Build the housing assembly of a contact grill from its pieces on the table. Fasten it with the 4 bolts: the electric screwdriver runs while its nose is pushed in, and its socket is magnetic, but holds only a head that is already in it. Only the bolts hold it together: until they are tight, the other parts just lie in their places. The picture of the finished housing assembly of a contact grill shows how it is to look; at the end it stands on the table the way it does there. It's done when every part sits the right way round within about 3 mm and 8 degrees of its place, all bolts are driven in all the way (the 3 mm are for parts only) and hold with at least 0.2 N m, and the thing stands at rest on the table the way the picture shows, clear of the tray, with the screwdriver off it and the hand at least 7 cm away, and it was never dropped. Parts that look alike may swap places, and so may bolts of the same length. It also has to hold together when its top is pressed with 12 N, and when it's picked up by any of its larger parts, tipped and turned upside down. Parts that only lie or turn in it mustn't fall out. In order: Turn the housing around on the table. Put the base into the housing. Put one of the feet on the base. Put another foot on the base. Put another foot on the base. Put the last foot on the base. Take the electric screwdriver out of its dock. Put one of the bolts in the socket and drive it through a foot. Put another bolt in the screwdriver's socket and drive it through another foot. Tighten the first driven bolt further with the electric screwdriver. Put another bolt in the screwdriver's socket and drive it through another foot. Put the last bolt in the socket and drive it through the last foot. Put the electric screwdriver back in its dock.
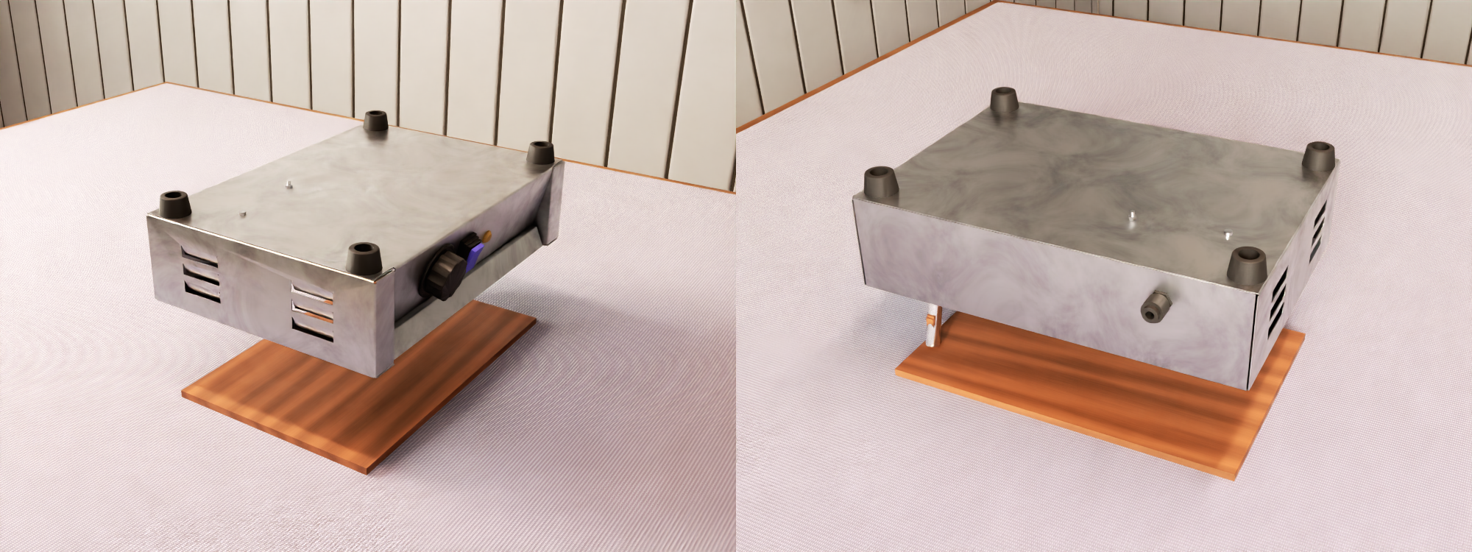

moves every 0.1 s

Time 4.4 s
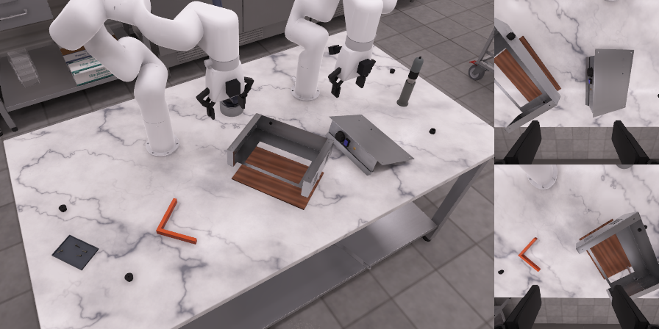C549 R485682460500600499587501550089e386630498 L577687492500600500587500550089e584626598

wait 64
R501500500
R504498499500502500500 L500499500500498500500
R508496497500505500500 L500497501500495500500
R516495494500509500500 L501497502501491500500
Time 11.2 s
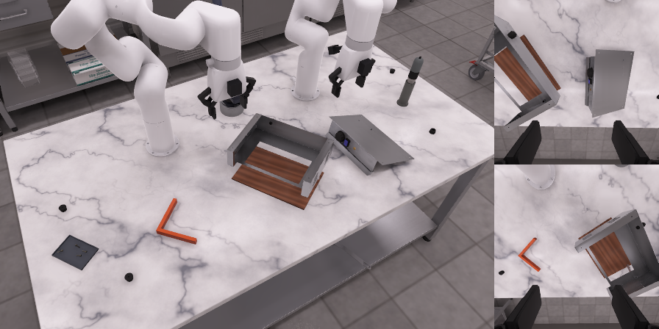C549 R486682459500600499588501547089e388629498 L577687492500600500585500553089e584626598

R524497491500512500500 L502500503501488501500
R533501488500515500500 L502504503501486501500
R540505485500517500461 L503508504501484501500
R543512486500517500500 L502514504501484501500
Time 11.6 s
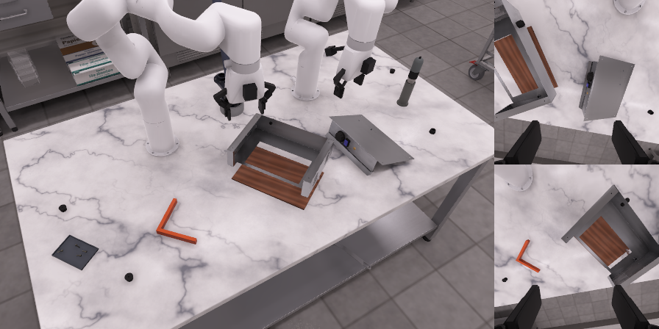C549 R500682455499600500596501527089e403624498 L578688493499600502572500569089e583626599

R542518487500517500500 L504519504501483501500
R542522485500517499500 L503521504501483501500
R540522483499516499500 L503521504501483502491
R539522483499516499500 L502523503501483502500
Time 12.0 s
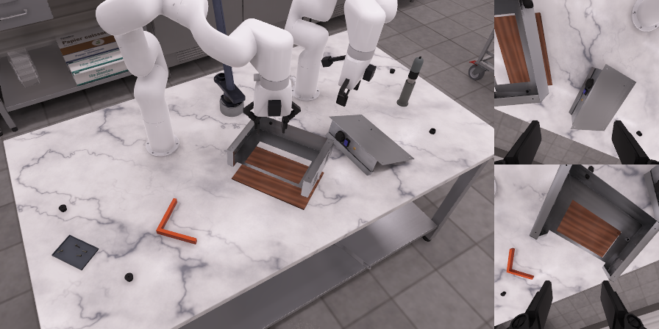C549 R518690449499600500600501502060e424622498 L579697495496600503552500585089e581626600

R539524485500516499500 L501525502501483501500
R538525485500517499500 L501524503500483501500
R538527486500517499500 L502524504500482502500
R537528487499517499500 L502525504500482502500
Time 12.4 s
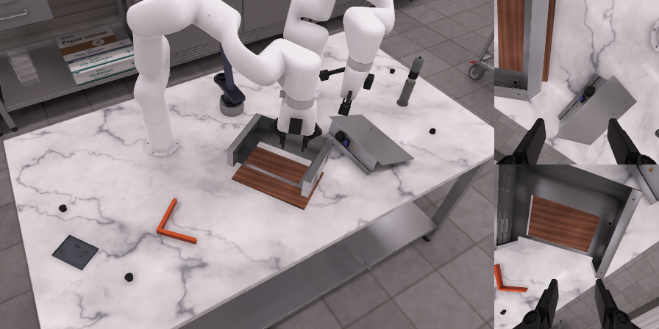C549 R535701443499600500597501478050e444627497 L580707496493600502528499596080e580625600

R533526486499516499500 L502526504500482501500
R527522489500514499500 L503526504500482501500
R521518491500512499500 L502527503500482502500
R513512495500508500500 L503527502499482502500
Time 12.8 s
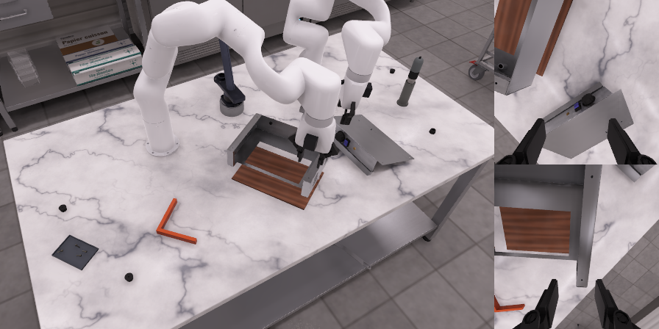C549 R547711438499600500590501457050e457634495 L581719498491600501502499600080e577625598

R508506498500505500500 L503525502499482502500
L503524503499483501500
R500500499 L502524504499483501500
L502524504499482502500e499499495
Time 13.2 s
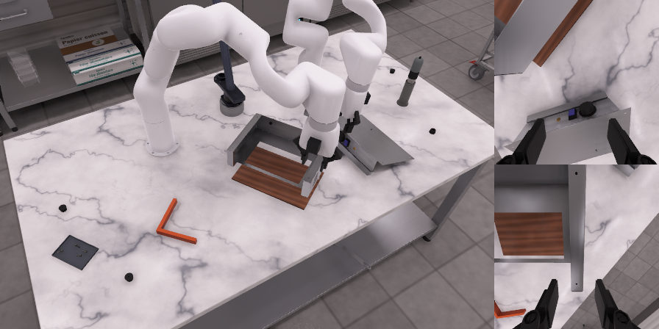C549 R549712438499600500588501453050e460635494 L582730499489599498475499597080e575624596

L503521503499483502500
L502519503499485501500
L502516502499487501500
L501510501499491501500
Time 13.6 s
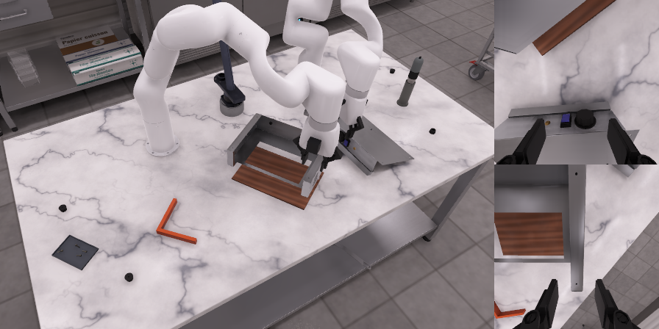C549 R549712438499600500588501453050e460635494 L583738500488599494453499588080e574623593

L500506501500494500500
L500502500
L500501500
hold
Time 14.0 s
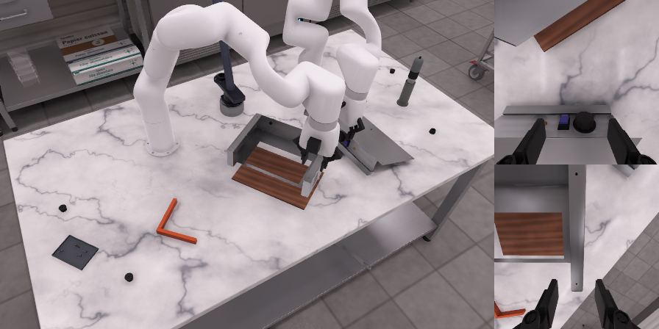C549 R549712438499600500588501453050e460635494 L583740500488599494449499586080e574623592

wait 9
R500501500
R500505500
R500511500
R500518500e504502503
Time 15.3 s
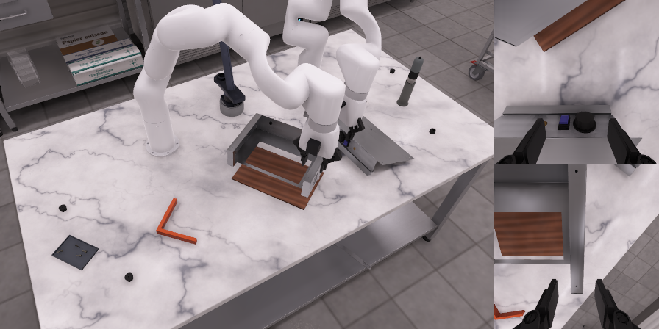C549 R549715438499600500588501453050e460635494 L583740500488599494449499586080e574623592

R501521500500500499500
R501522500
R500519500
R499513500
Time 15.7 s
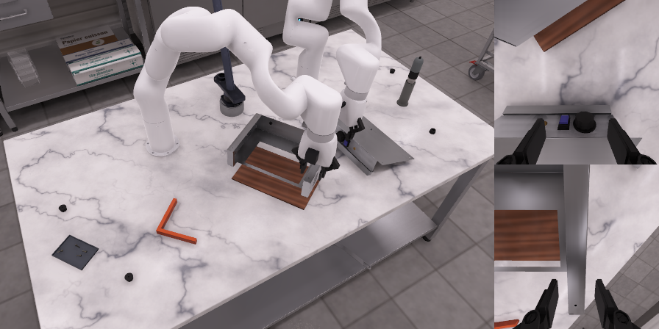C549 R549723438500600500588500453050e462637494 L583740500488599494449499586080e574623592

R500508499
hold
hold
R500500501500500500460
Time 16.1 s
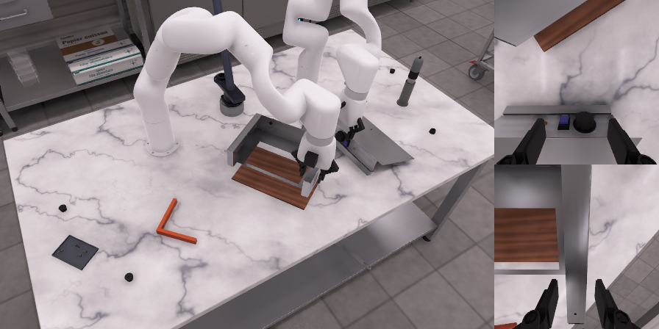C549 R549726437500600500588500453050e463637494 L583740500488599494449499586080e574623592

R500500501500500500460
R500500500500500500460
hold
hold
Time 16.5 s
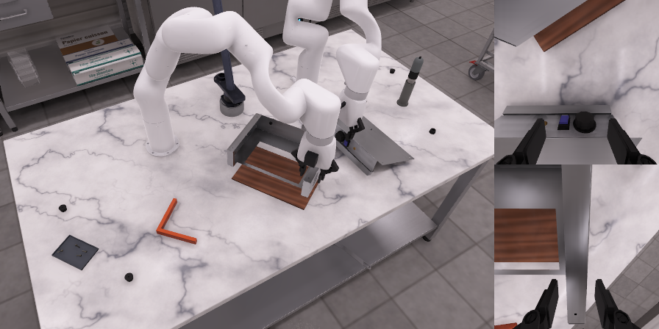C549 R549726437500600500588500453050e462637494 L583740500488599494449499586080e574623592

hold
R500500500500500500460
R500500500500500500462
hold
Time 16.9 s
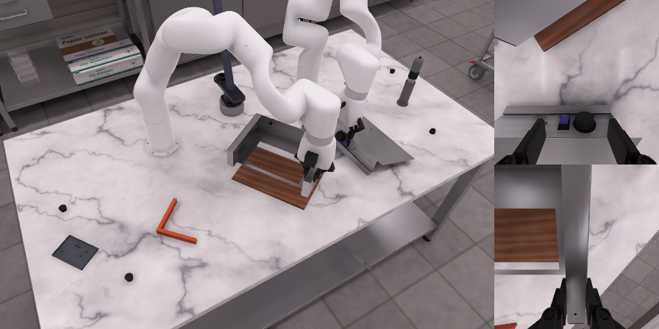C549 R549726437500600500588500453023e462637494 L583740500488599494449499586080e574623592

hold
hold
hold
hold
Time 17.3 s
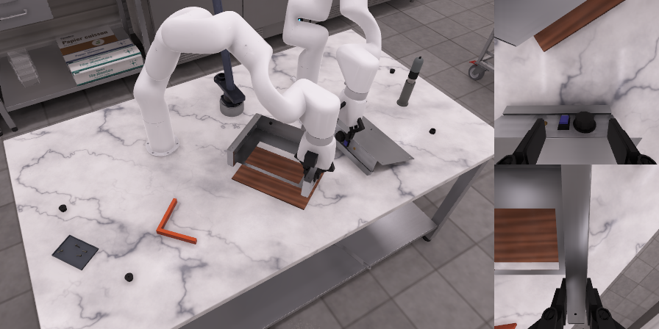C549 R549726437500600500588500453022e462637494 L583740500488599494449499586080e574623592

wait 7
R498500499500502501500
R495500498500503501500
R490499495500507501500
R486499492500511501500
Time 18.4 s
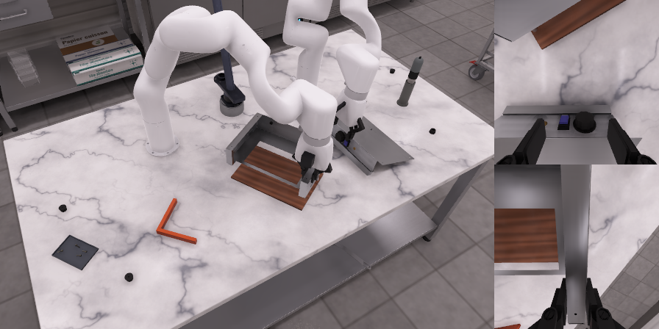C549 R546726436501600499585499448022e461636495 L583740500488599494449499586080e574623592

R483499490500513501500
R481499490500514501500
R479499489501516501500
R480499490501515501500
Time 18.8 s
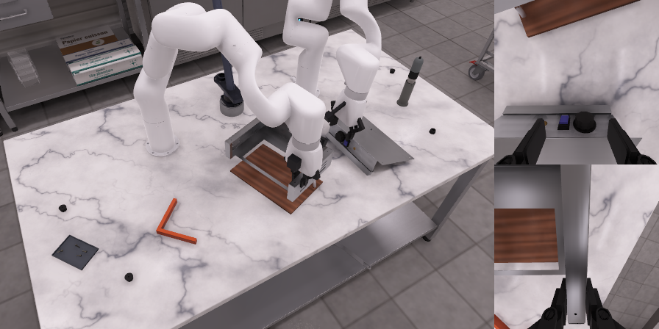C549 R538726432501600499572499431022e457633494 L583740500488599494449499586080e574623592

R479499492501515501500
R478499493501515501500
R475499495501516501500e489494504
R475499497501515501500
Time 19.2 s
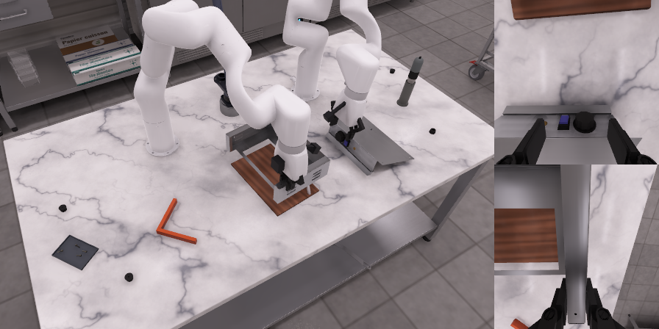C549 R529726429500600499556499417022e452630495 L583740500488599493449499586080e574623592

R477500498501514501500
R477500498501515501500
R476501501501515500500
R475501504501516500500
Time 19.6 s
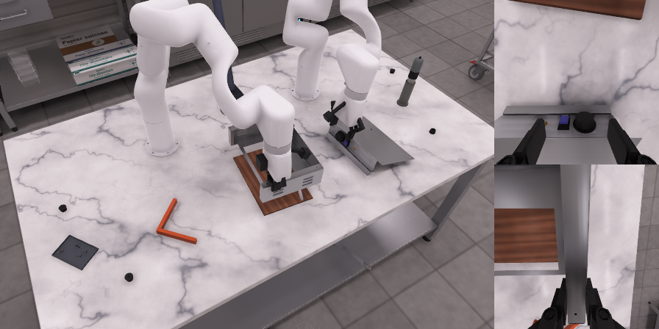C549 R520726428500600498539498408022e445627496 L583740500488599494449499586080e574623592

R476500506502515500500
R477499506502515500500
R477499505502515500500
R477499506502515500500
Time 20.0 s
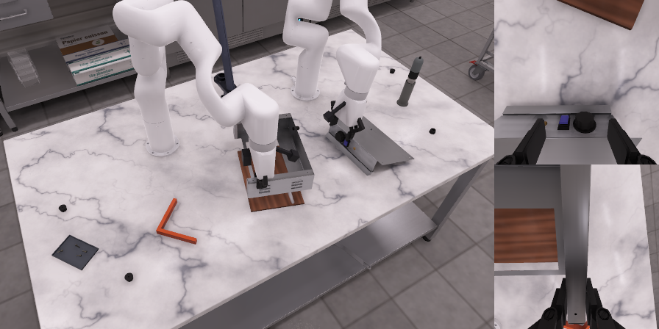C549 R509726431500600498516498401022e435624496 L583740500488599494449499586080e574623592

R478499506502515500500
R479499508502515500500
R480499509501514499500
R479499510501515499500
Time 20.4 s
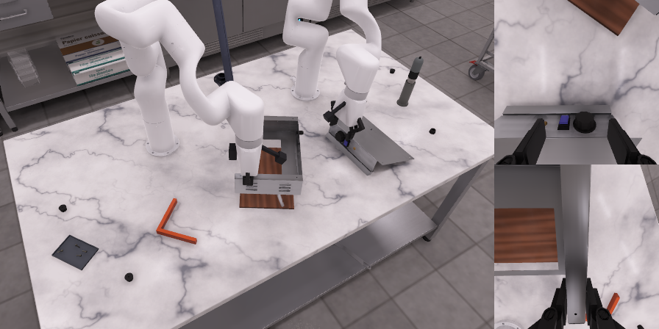C549 R499726434499600498494498400022e424623495 L583740500488599494449499586080e574623592

R481499512501515499500
R483499514502515499500
R483499514502515499500
R484499515501515499500
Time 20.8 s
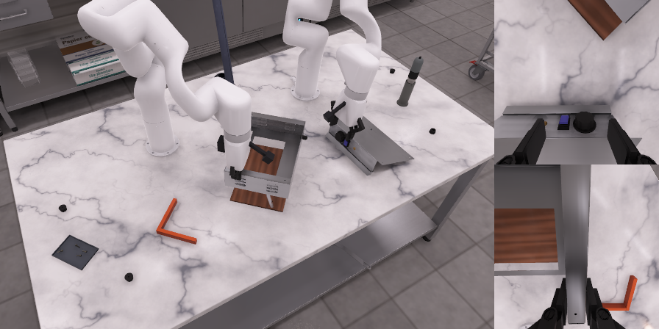C549 R491726440499600498472498404022e412623496 L583740500488599494449499586080e574623592

R485498516501514499500e473504502
R484498517501514499500
R485498517501514499500
R487498518501515499500
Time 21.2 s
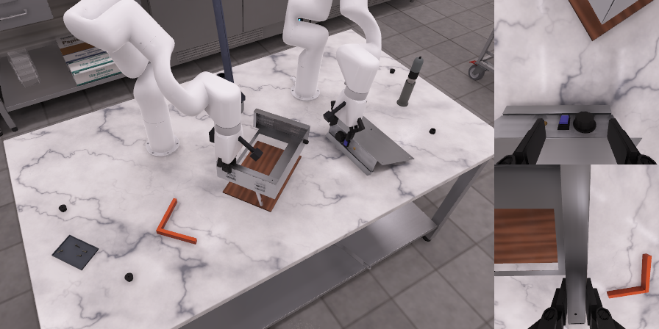C549 R485726447499600498453498412022e401624498 L583740500488599494449499586080e574623592

R489499518501515499500
R490499518501515499500
R490499520501515499500
R491499521501515499500
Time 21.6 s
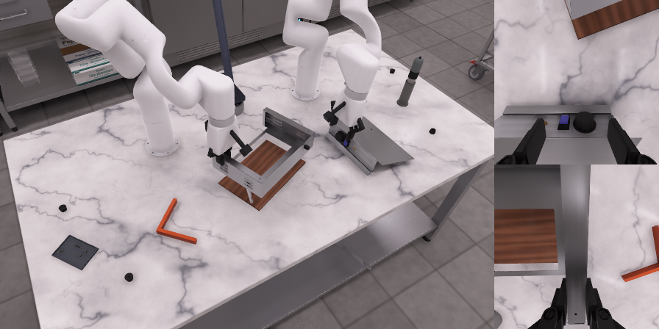C549 R480726455499600498435498424022e393627502 L583740500488599494449499586080e574623592

R492499520501515499500
R492499521501515499500
R493499522501514499500e481509507
R496499522501514499500
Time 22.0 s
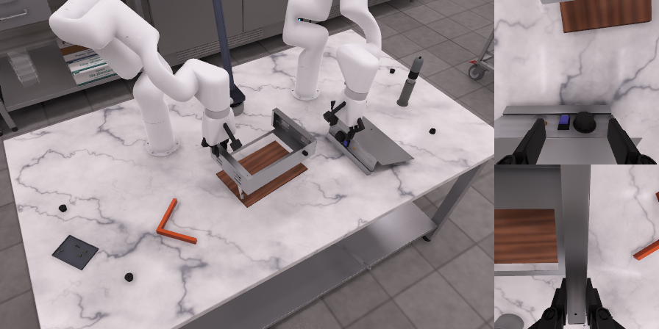C549 R477725463499600498421498439022e385630506 L583740500488599494449499586080e574623592

R498499522501514499500
R498500523501515499500
R498500524501515499500
R499500525501515499500
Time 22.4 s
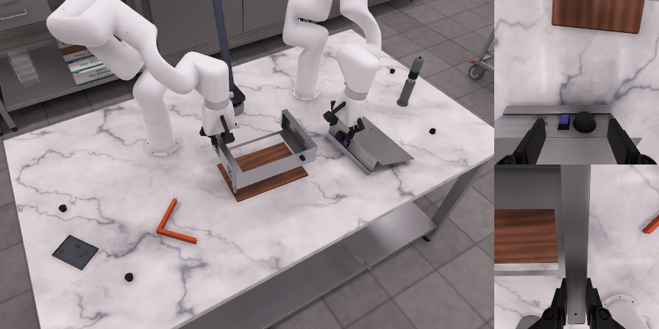C549 R476725474499600499408498460022e381632509 L583740500488599494449499586080e574623592

R501499524500514499500
R504499522500514499500
R506498521500514499500
R507498521500514499500
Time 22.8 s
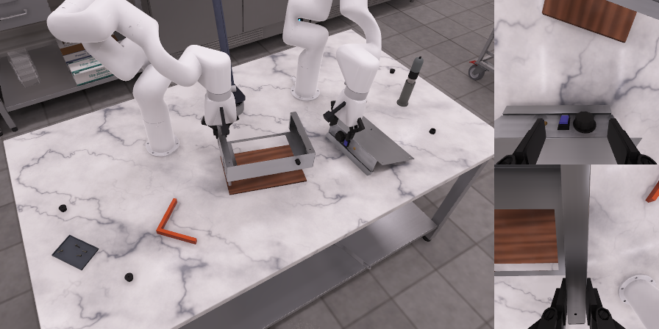C549 R477725484498600499402498480022e379634511 L583740500488599494449499586080e574623592

R507499519500513499500
R506499516500511499500
R505499513501509498500
R504499509501506498500e498501497
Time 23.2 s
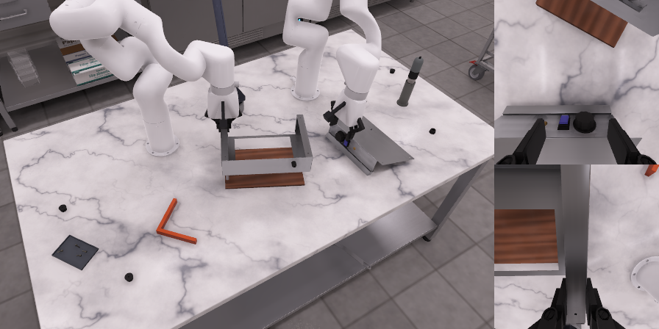C549 R479725491498600499400498495022e380633511 L583740500488599494449499586080e574623592

R502499505500504499500
hold
hold
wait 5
R500499500500501499528
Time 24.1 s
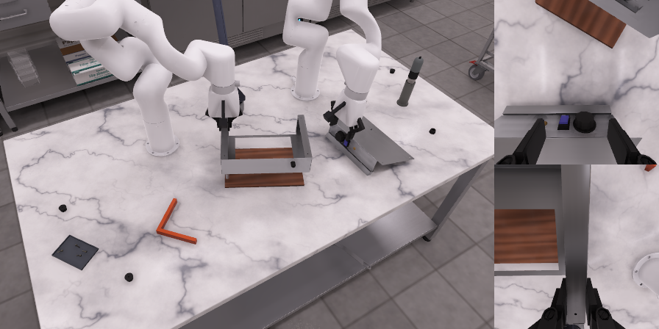C549 R480725491498600499400498496022e380633511 L583740500488599494449499586080e574623592

hold
hold
hold
hold
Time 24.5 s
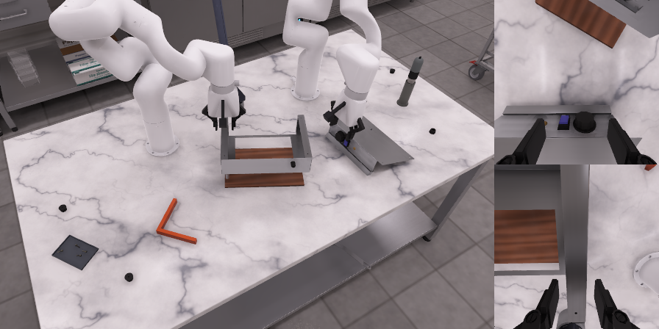C549 R480725491499600499400499497051e379634511 L583740500488599494449499586080e574623592

hold
R500499500
R499495500
R499489499
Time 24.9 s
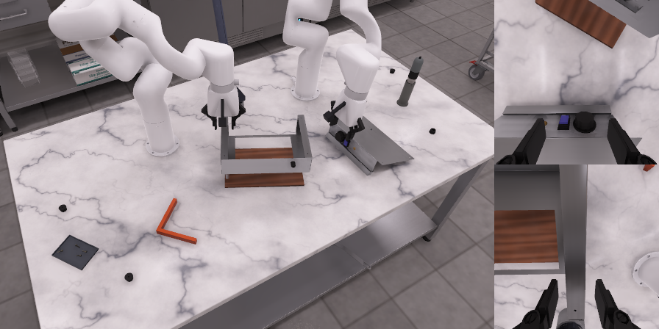C549 R479724491499600499400499497050e379634511 L583740500488599494449499586080e574623592

R500483500
R500478501
R501476501
R501479500
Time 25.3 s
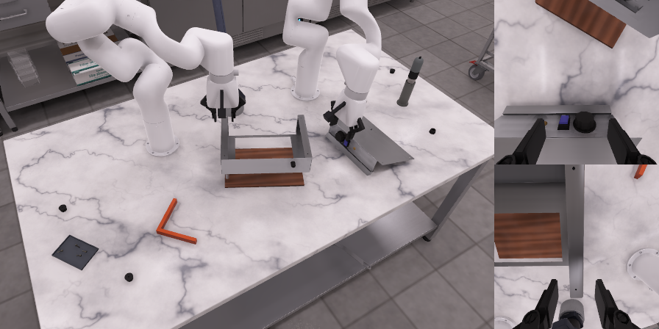C549 R480715492500600499400500497050e376636512 L583740500488599494449499586080e574623592

R501486500
R501491500
hold
hold
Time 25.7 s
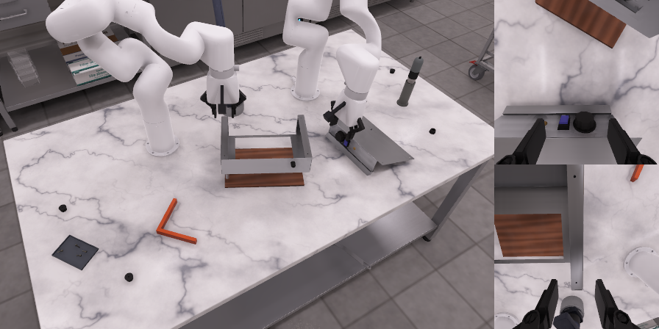C549 R480711492499600499400499497050e376636512 L583740500488599494449499586080e574623592

hold
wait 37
L500502500
L500506501
L500512502
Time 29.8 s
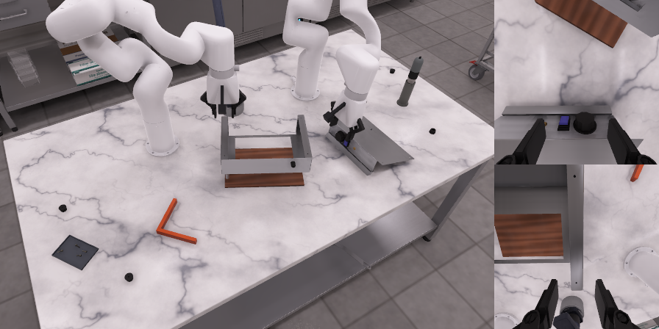C549 R480711491499600499400499497050e376636512 L583741500488599494449499586080e574623591

L500518501499500500500
L501521500
L501521501
L502518501
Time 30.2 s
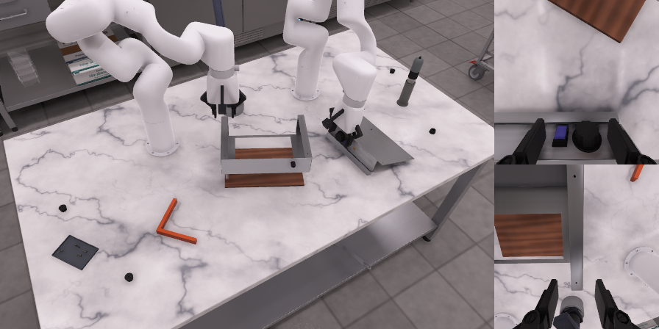C549 R480711492499600499400499497050e376636512 L583748500488599493449500586080e571622583

L502514502
L503509501
L502506501500500499500
hold
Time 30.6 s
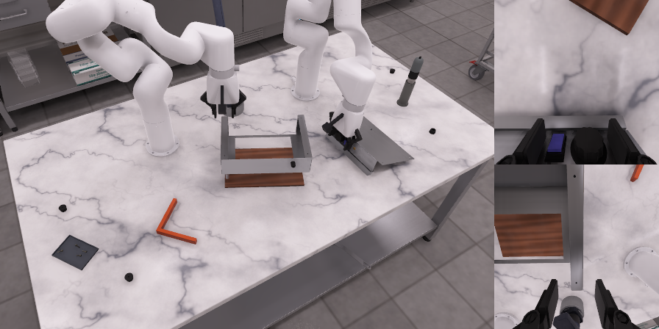C549 R480711491499600499400499497050e376636512 L585753501488599493449500586080e568623577

hold
hold
L500500500499500500460
L500500500500500500460
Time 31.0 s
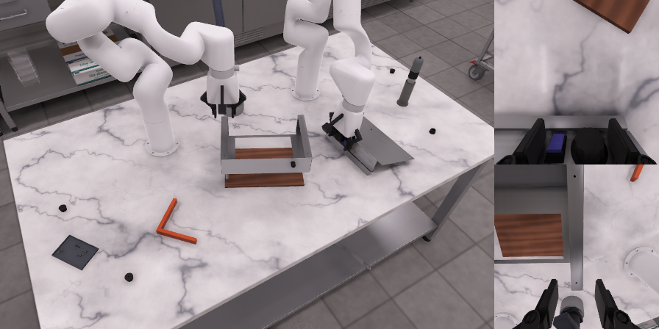C549 R480711491499600499400499497050e376636512 L585754501489599492449501586080e568623577

L500500500500500500460
hold
L500500500500500500460
L500500501500500500490
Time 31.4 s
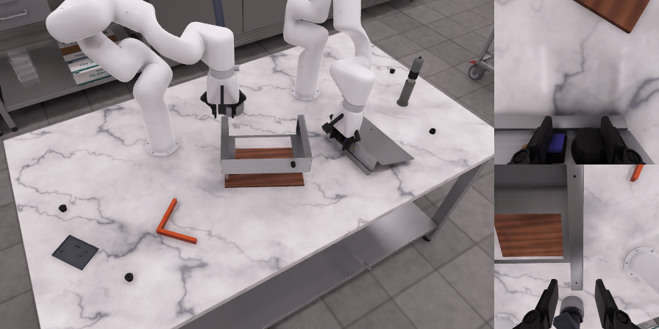C549 R480711491499600499400499497050e376636512 L585754501489599493449500586064e568623577

L500500501500500500490
L500500501500499500490
L500500500500499500500
hold
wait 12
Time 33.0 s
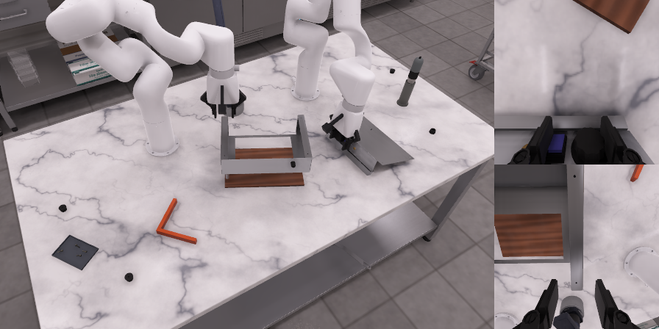C549 R480711492499600499400499497050e376636512 L585754501489599493449501586063e568623577

L501499502500500501500
L504498505500502501500
L507498509499505501500
L513497513499507501500
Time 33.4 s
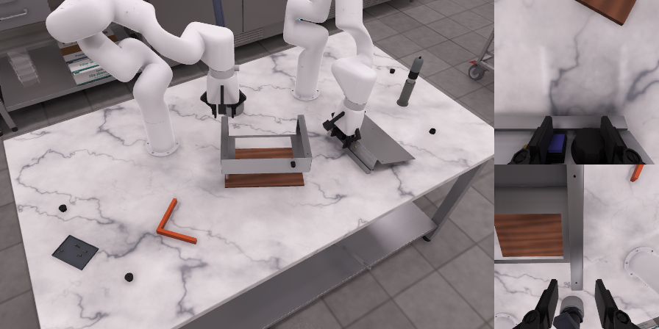C549 R480711491499600499400499497050e376636512 L586753504488599493453501589063e569623580

L517496516500509501500
L520496518500511501500
L520497520500512500500
L521495519500511500500
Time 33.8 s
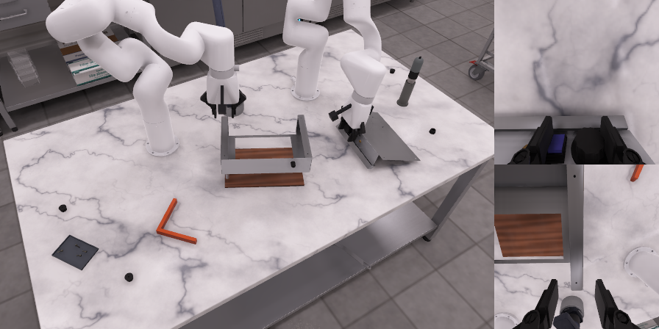C549 R480711491499600499400499497050e376636512 L594752513486599494469501595063e573623587

L522496518501511500500
L522498518501511499500e506502510
L521500518501510499500
L522499520501510500500
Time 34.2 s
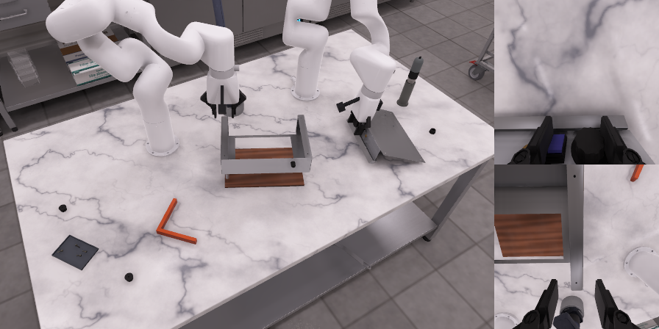C549 R480711492499600499400499497050e376636512 L603752521485599497486501599063e576624593

L521499518501509500500
L519500515501508499500
L515501512501506498500
L510501508500503498500
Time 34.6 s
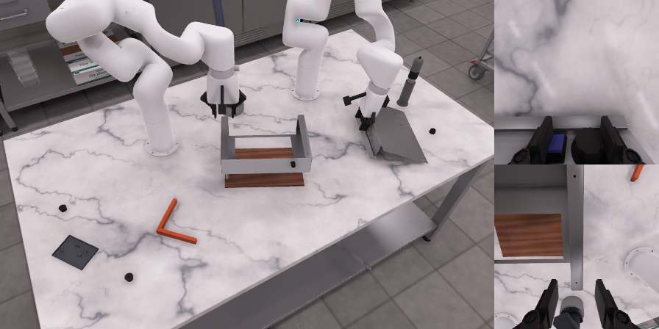C549 R480711492499600499400499497050e376636512 L610753527485599499497501600063e577624595

L505503504500501499517
hold
hold
hold
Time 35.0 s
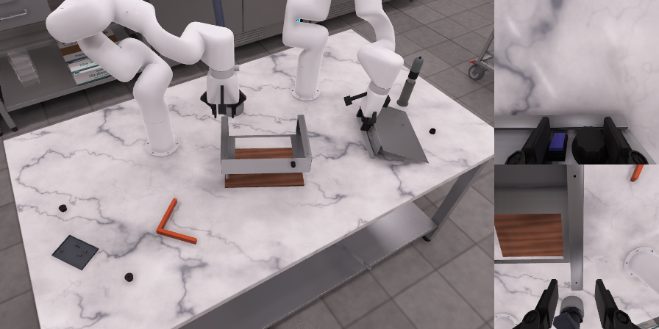C549 R480711492499600499400499497050e376636512 L611753528486599499498501600070e576624595

L499501501501500500500
hold
L499499500
L499496500
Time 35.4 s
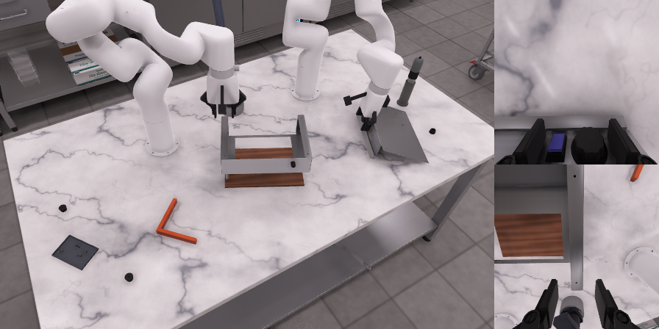C549 R480711491499600499400499497050e376636512 L611753528486599500498500600081e576624594

L499491499
L498484500
L498478500
L498476501
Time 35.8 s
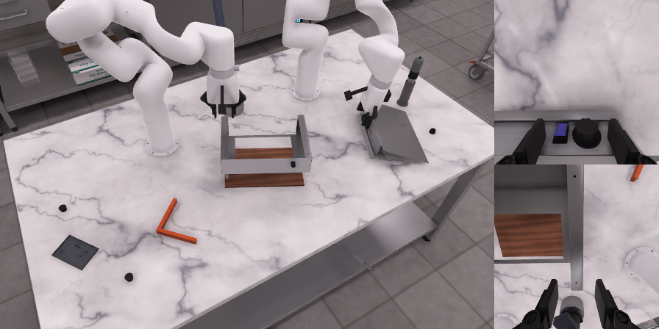C549 R480711491499600499400499497050e376636512 L610746528486599499498501600081e576625603

L498477500
L498484500
L498490500
L499496500
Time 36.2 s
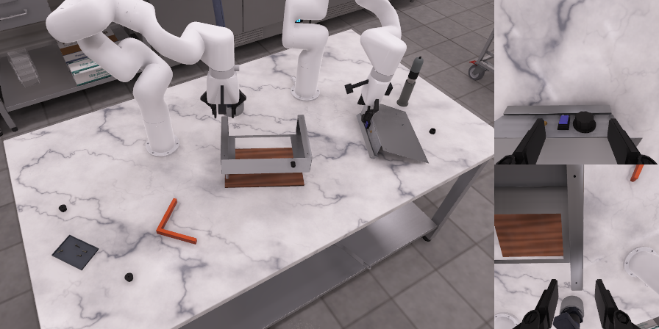C549 R480711492499600499400499497050e376636512 L609739528486599499498501600081e575627611

hold
hold
hold
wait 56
R503498499 L500499500500499500500
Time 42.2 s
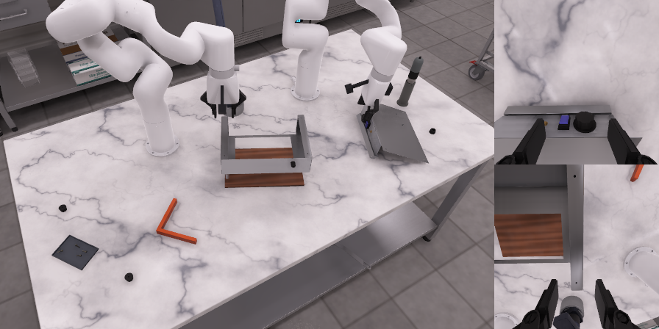C549 R480711492499600499400499497050e376636512 L609739528486599500498500600081e575627611

R506496498500500499500 L500498500501497500500
R513492495499500498500 L501496501503493499500
R520486491498501497539 L501494501504490499500
R528480490497501496500 L501492502505487499500
